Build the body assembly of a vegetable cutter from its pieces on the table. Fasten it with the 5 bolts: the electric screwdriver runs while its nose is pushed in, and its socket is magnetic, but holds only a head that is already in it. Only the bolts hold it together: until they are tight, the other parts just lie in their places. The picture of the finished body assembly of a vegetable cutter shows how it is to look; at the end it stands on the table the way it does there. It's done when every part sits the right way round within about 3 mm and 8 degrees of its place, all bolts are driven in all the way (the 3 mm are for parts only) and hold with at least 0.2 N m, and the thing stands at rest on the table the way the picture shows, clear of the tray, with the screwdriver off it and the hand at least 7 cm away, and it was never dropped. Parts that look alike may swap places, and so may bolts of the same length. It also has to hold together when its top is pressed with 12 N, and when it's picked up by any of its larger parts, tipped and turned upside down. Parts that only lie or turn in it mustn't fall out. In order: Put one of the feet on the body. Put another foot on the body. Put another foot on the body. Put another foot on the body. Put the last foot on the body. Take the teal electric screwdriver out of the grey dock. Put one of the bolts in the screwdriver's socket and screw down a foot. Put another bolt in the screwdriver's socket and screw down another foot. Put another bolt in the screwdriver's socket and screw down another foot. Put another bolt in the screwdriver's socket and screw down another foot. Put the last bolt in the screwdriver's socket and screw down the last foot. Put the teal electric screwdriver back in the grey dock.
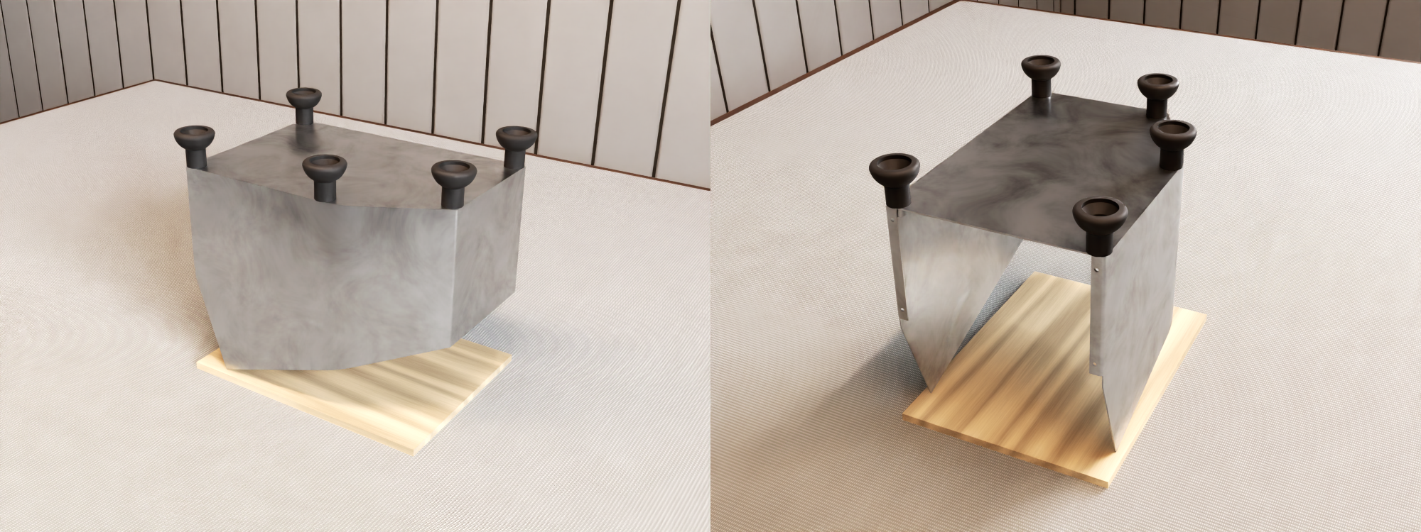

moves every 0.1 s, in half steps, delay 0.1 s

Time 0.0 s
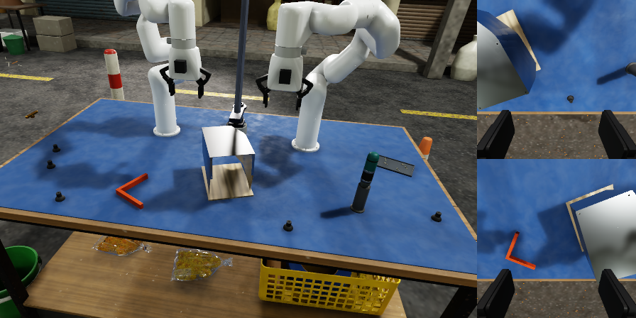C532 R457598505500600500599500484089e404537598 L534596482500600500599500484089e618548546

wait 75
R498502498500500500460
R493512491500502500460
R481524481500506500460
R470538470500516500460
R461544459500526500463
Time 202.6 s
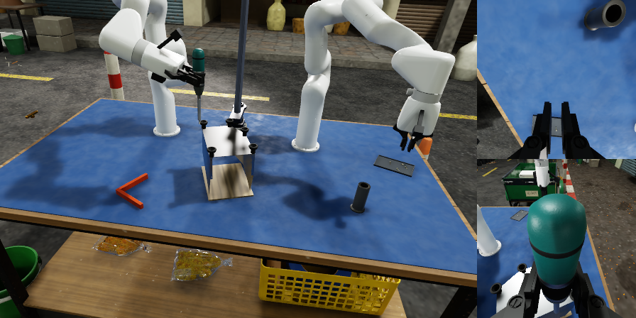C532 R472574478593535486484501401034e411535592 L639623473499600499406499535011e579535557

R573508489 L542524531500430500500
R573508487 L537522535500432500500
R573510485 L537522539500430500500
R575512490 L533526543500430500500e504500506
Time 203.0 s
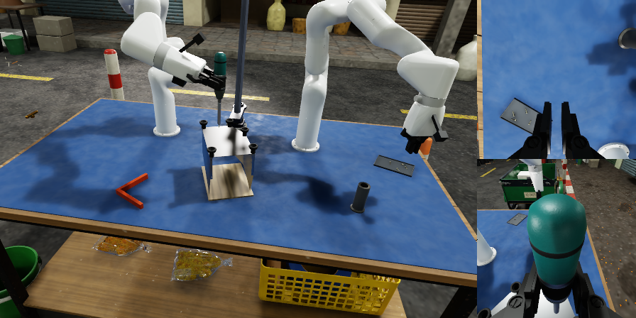C532 R488576475593535485484500401034e415535587 L649628479499600499402499483011e581536557

R573514489 L529528546500428500500
R569514487 L525526546500430500500
R567522489 L524526548500428500500
R557530492 L522526548500432500500
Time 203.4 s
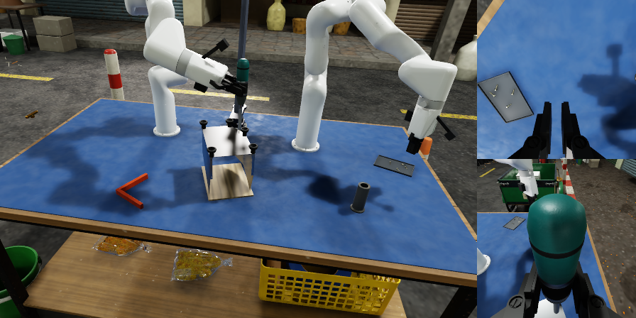C532 R504579472593535485484500401034e420536581 L655634489500600499425499434011e582535557

R541536493 L518526550500430500500
R524536498 L516528551500428500500
R506530498 L512526549500432500500
R500526498 L512526551500430500500
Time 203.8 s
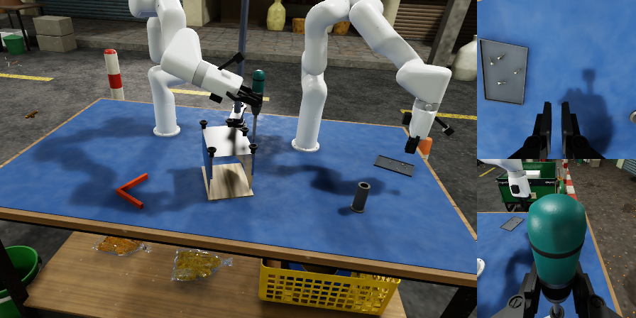C532 R514587471593534485484500401034e424537576 L660640500500600498469498405011e581535557

R500522500 L512528549500428500500
R500514500 L511532547500430500500
R500508500 L508534549500430502500e510500505
R500506502 L506536549500428502500
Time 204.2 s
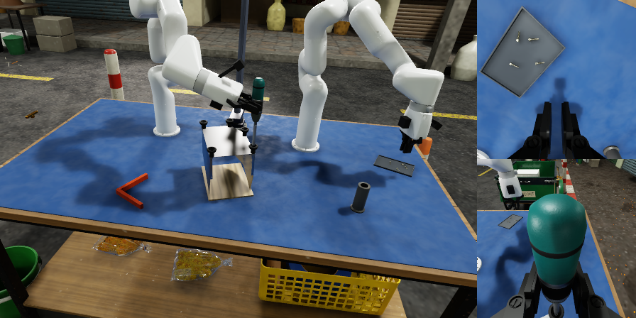C532 R514592471593534485484500401034e425537575 L662646511500600498522498403011e580536557

R500504502 L507538545500430500500
R500504500 L503540538502432500500
R500502500 L501542536502432500500
R500502500 L499544534500432500500
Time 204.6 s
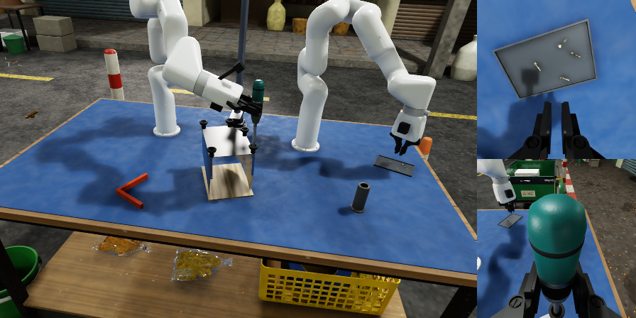C532 R514593471593534485484500401034e426537574 L664655521500600499570499428011e584536558

L500544528500442500500
L500540520500460500500
R500500500 L499532508500478500500
L498524506500490500500
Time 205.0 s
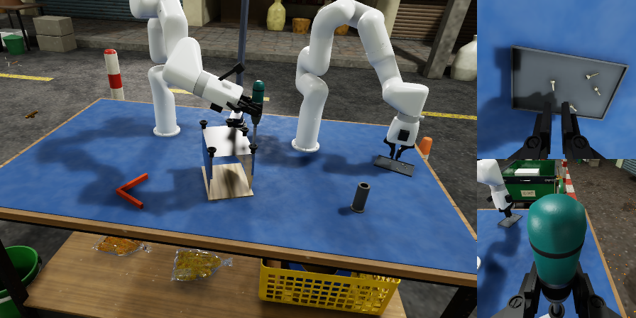C532 R514594471593534485484500401034e426537574 L664664527500600499593500463011e590536559

L500514500
L500510500
L500506500
L500506500
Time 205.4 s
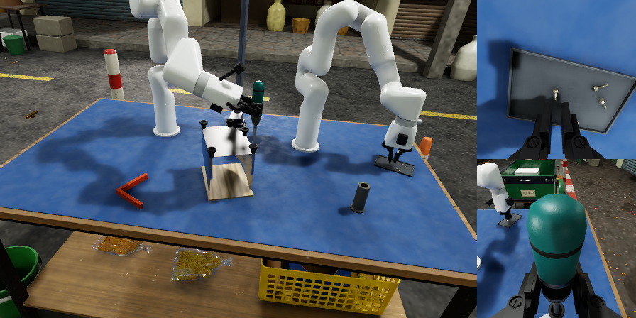C532 R514594471593535485484500401034e426537574 L663668527500600499594500467011e595537560

L502504500500498500500
hold
hold
hold
